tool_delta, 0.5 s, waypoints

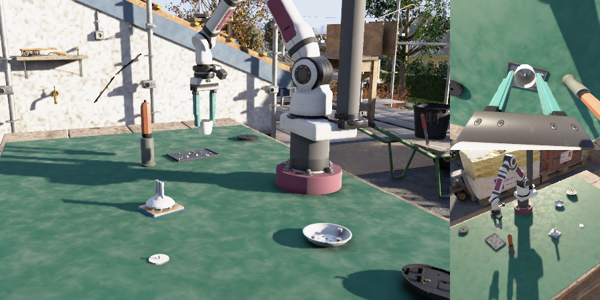R -64 269 1452, 0 100 2, -79 1 -61, 46. Camera 391, 0 24 97, 100 1 0

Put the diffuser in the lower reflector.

R625643477499501453490
